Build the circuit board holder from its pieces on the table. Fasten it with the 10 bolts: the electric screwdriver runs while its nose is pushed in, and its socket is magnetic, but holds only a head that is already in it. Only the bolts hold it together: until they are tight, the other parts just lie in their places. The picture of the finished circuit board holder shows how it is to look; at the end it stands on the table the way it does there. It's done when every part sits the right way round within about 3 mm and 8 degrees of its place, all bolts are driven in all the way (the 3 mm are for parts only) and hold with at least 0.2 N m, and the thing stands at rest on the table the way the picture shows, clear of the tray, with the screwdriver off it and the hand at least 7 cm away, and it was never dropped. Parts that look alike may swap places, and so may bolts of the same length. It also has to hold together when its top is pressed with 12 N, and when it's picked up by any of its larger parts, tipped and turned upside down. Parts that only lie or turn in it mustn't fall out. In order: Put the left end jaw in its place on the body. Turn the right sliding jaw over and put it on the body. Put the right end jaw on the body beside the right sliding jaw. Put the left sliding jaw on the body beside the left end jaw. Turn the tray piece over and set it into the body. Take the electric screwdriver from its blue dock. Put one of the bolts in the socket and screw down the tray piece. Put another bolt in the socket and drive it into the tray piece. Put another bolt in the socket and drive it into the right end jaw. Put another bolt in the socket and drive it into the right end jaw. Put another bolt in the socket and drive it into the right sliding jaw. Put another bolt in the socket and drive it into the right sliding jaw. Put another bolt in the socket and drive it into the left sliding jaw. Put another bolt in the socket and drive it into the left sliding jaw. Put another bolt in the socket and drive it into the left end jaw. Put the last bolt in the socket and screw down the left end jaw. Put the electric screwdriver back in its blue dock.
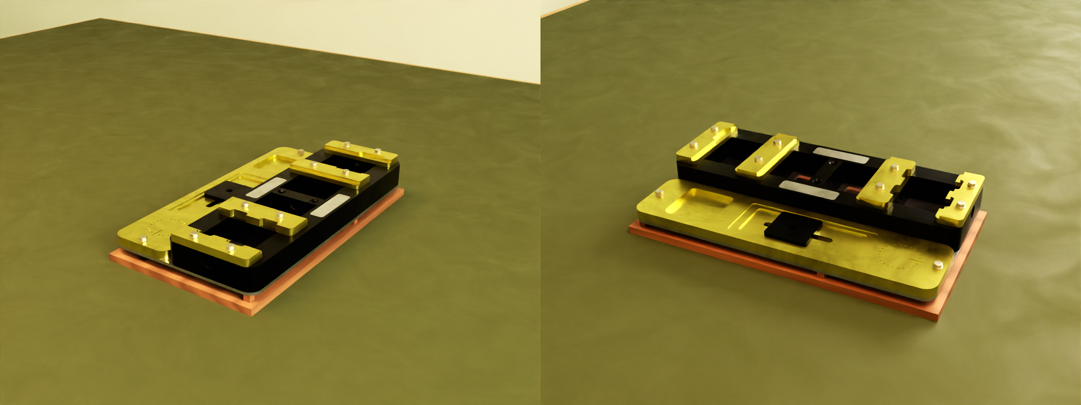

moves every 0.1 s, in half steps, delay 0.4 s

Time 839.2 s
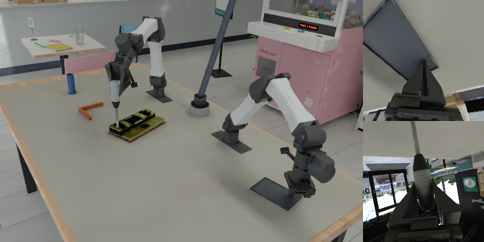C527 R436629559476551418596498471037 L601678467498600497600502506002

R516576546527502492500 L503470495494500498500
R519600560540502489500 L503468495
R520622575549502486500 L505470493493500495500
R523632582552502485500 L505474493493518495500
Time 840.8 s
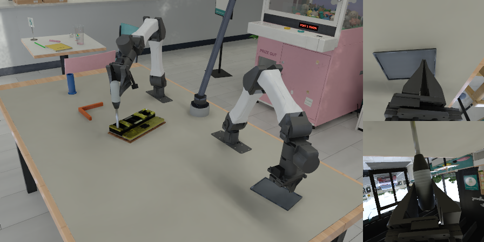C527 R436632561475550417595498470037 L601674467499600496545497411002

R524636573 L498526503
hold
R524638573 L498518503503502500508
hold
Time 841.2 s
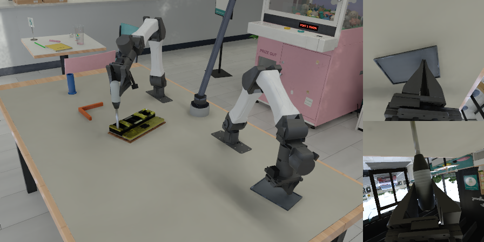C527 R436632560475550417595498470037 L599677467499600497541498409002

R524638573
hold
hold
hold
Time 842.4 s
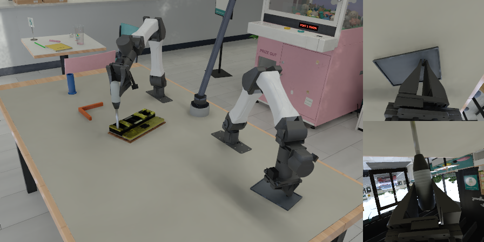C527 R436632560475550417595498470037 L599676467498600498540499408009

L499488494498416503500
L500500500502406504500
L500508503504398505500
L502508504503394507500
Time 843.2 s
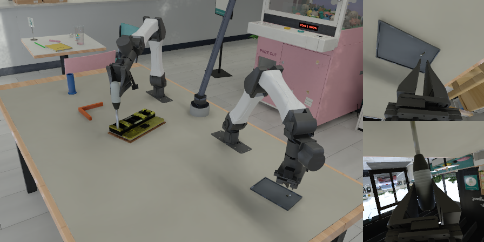C527 R436632561475550417595498470037 L599670466500600495596499471013

R526640575 L502504501503384507500
L502504501503388507500
L500506503503390507500
L499504504503394507500
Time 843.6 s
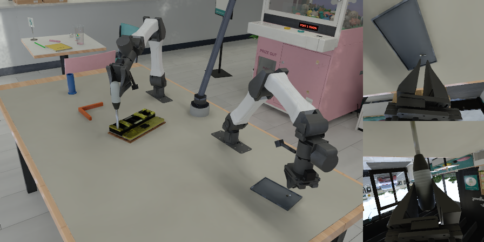C527 R436632560475550417595498470037 L599669466500600494590502544013

R526640575 L502496501499400504500
L504488498496408502500
L504486498494416501500
L507490497497434500500
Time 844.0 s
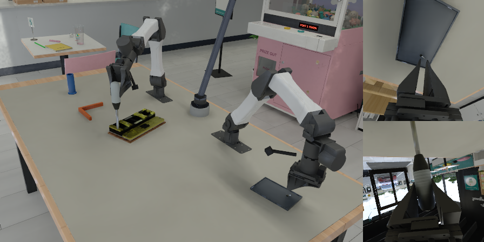C527 R436632560475550417595498470037 L599671467499600497539503592013

R523640575 L508498499497452500500
L511500498497464500500
L511496498497468500500
L511490495497472498500
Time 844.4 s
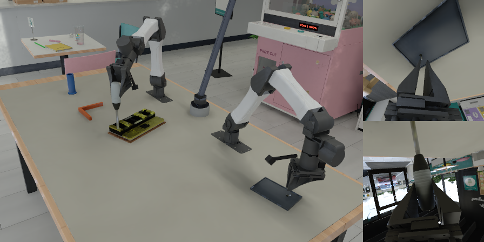C527 R437633560475550417596499470037 L599671466499600496486503599013

L508488496497476498500
L507490497497484498500
hold
hold
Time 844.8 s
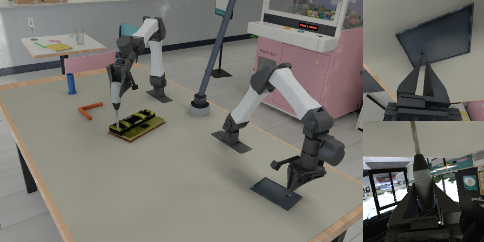C527 R437633560475550417596498470037 L601672466499600496466503594013

hold
hold
hold
hold
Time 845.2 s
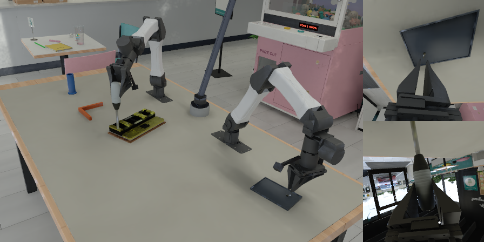C527 R437633560475550417596499470037 L601671465500600496460504592013

hold
hold
hold
hold
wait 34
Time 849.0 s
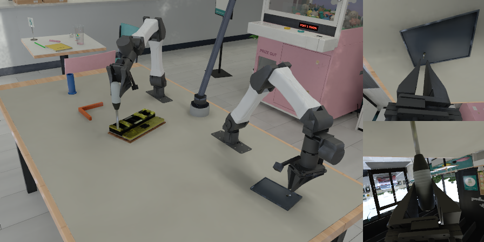C527 R437633560475550417596499470037 L601671465500600496460504592013

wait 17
L504502501498496499500
L506520502502494501500
L506528502503494502500
L506530502503494502500
L503532502
L499532504
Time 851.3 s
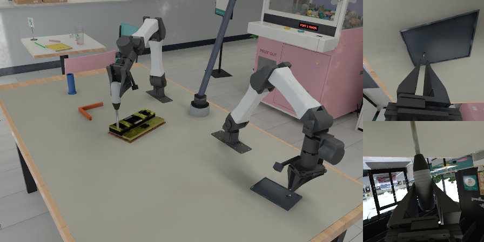C527 R437633560475550417596499470037 L601672465500600496459503591013

L499530504
L499526504
L499524504
L499524509503498502500
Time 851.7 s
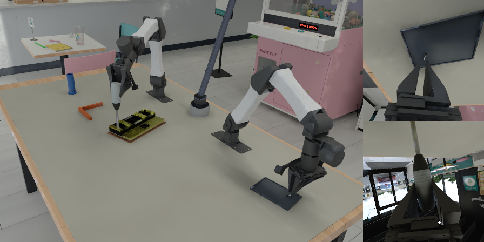C527 R437633560475550417596499470037 L602675465500600496458503590013

L499524509
L497524508506498502500
hold
L500524510506498502497
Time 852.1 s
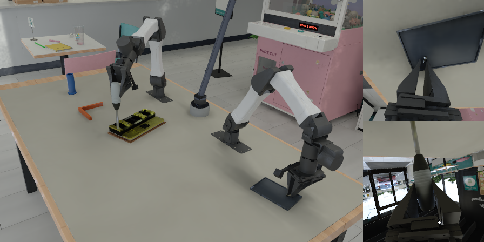C527 R437633560475550417596499470037 L602677465499600497457503590013

hold
L496524509506500502497
hold
L499526512506498502497
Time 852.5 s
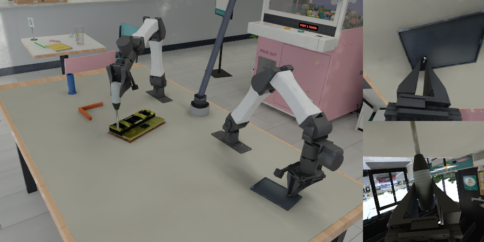C527 R437633560475550417596499470037 L602677465499600496457503590012

hold
L496526512506500502497
hold
hold
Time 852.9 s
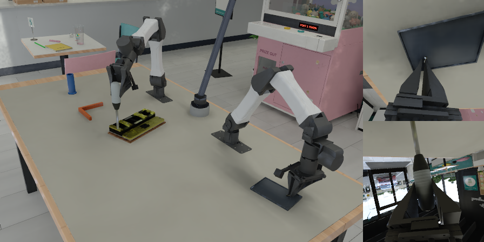C527 R437633560475550417596499470037 L602677465499600496457503590002

L497526510506498502506
hold
hold
hold
hold
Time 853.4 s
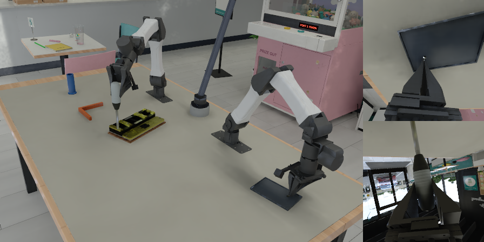C527 R437633560475550417595499470037 L602677465499600496457503590001

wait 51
R523630571553502484500 L497520510
R520604558541502487500 L497506508504500501500
R516574543529502491500 L498490503503500500500
R509544526518502496500 L498472499500500500500
R503516510507502497500 L497458493497500498500
R498488499497500500500 L491450491494504498500
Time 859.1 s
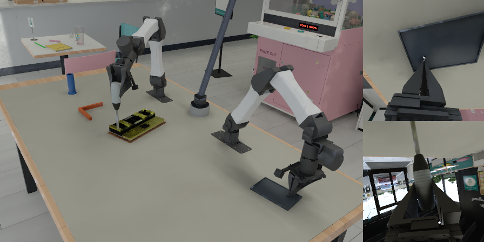C527 R437632560475550417595499470037 L602677465499600496457503590002

R496458492488500504500 L482448494493506500500
R497430483479500505500 L475448494493510503500
R497408480474500509500 L461452497494514505500
R494396481473500508500 L432464503496522512500
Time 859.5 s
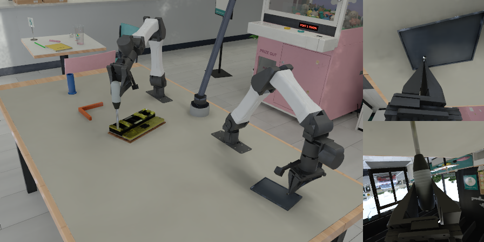C527 R436631561474549416595498470037 L600674465498600497458502591002

R492386480474500509500 L403472512497528518500
R495382477477500508500 L386474522499534522500
R502384477475498507500 L384476533501536523500
R533378484469494510500 L387476538501536523500
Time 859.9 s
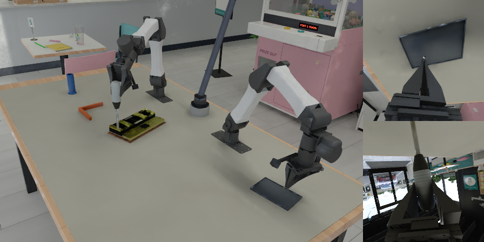C527 R436630561474548416595498470037 L593668466494600496465502594002

R572376492464490513500 L393478544501534523500
R602372499458486514500 L394480550501534523500
R611374505454482514500 L396480556500536524500
R607378512451484510500 L400478564500536524500
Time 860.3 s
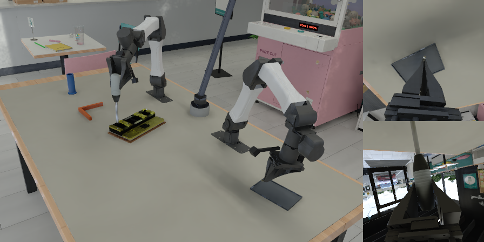C527 R438621560475547415596499471037 L573664470479598499486498599002

R602384519449484506500 L405474568500534524500
R600390525448484505500 L407472572500534524500
R598394531449484503500 L409472573501534526500
R596394541450484499500 L411474577501534526500
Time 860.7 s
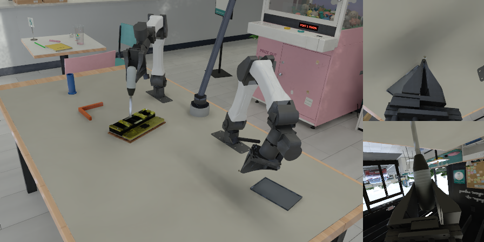C527 R458613562483536409598501482037 L554662479466594506508497600002

R595394550447484495500 L414474579504532525500
R594394557447484492500 L419474583504532525500
R590396559446484489500 L427472586503532527500
R576400559450486487500 L432472589505532528500
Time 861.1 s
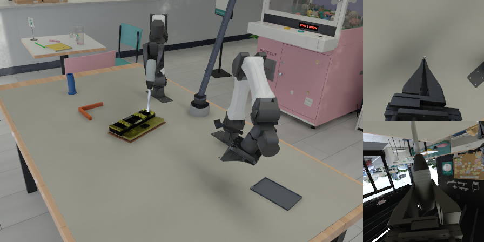C527 R476608569493523403600501493037 L538658491454588515529499596002

R557406555454488485500 L438470594505532528500
R536412543460492484500 L446470597505532528500
R522416528464496485500 L454470600505532528500
R510418517468498487500 L459468603508530527500
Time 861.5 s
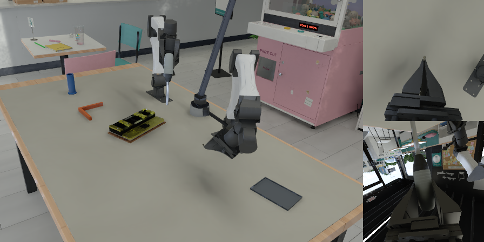C527 R493603579505509400600499505037 L524654506445579527548503588002

L465466605509530529500
L470464611509528529500
L474466609509526529500
L475472600507522525500
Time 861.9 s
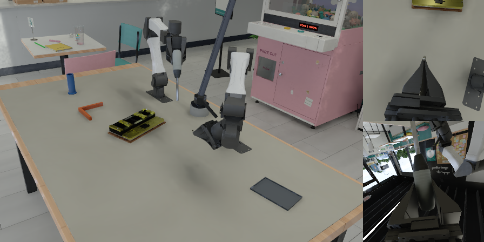C527 R499602585510503401600497510037 L515649523439568541564510577002

L476478589508520520500
L476484579507514515500
L475488573505510511500
L476492561503506507500
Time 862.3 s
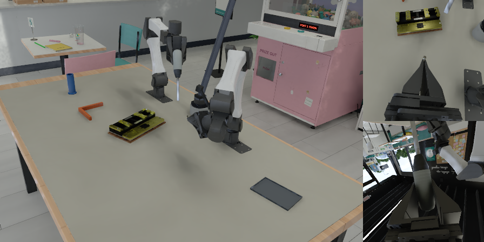C527 R499602585510503401599497510037 L510643542437555555573518566002

L477494550504504505500
L481498538
L485500531
L489500526503500500500
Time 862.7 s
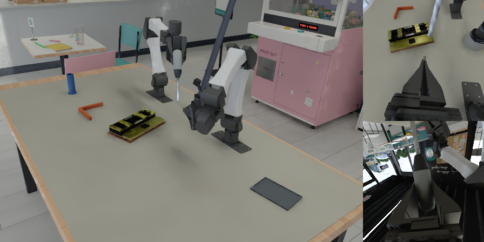C527 R499602585510503401599497510037 L505641556438549562577522560002

L489498522
L492498514
hold
hold
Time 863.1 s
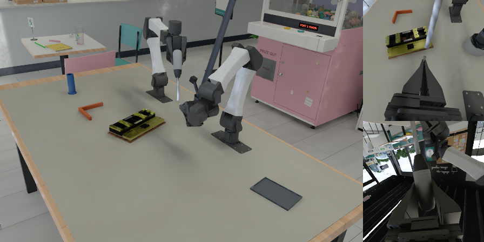C527 R499602585510503401599497510037 L502641562439548563578521559002

hold
hold
hold
hold
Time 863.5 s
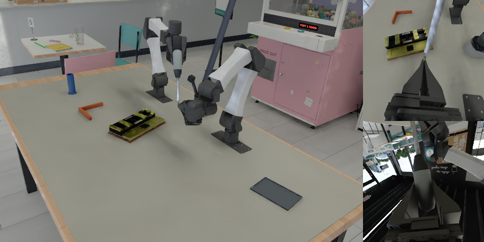C527 R499602585510503401599497510037 L501641563439548563578521559002

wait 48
L499498504
L497490508502502504500
L496484509
L496482509
L495482507
L497484505500500503500
R498422503 L498484503500500503500
R499430502475500490500 L498480503501500506500
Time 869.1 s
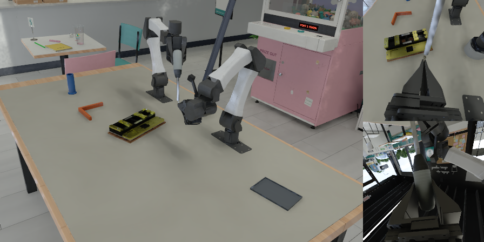C527 R499602585510503401599497510037 L501640564439547564578520559002

R500438500480500493500 L498476506503502507500
R501448498485500494500 L498472506506502509500
R500458497486500495500 L497470508507502510500
L497470508
